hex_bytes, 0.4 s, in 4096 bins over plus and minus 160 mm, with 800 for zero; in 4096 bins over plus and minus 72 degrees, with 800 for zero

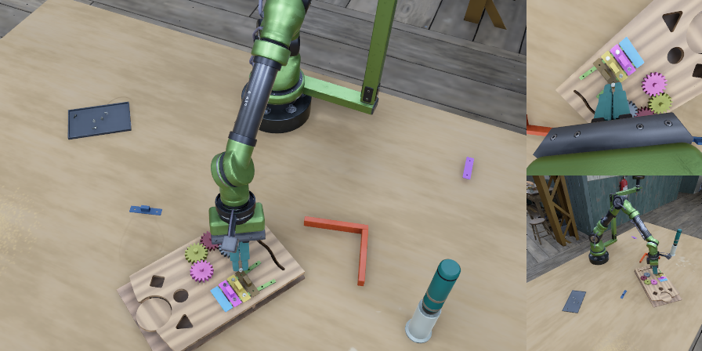R -43 932 547, 3 97 -22, -99 0 -12, 6. Camera 993, 0 78 63, 100 0 0

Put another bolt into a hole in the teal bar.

7F57FA882800800800FFF
